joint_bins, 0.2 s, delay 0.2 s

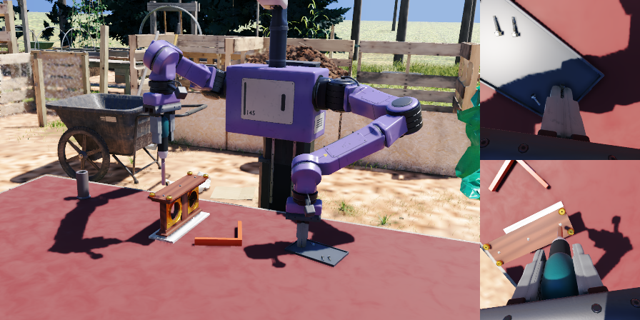R joints 115 11 66 54 85 110 -77, 617 -93 297, 0 0 -100, 98 -18 0, 35. L joints 88 57 68 102 -72 -80 -94, 474 271 16, -3 -1 -100, 29 -96 0, 2. Torso joints 721. Base. Camera 1642 650 593, -86 -43 -27, -45 89 2

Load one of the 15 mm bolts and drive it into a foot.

130 124 132 136 129 127 141 67 135 131 128 138 123 126 137 12 128 128 128 128
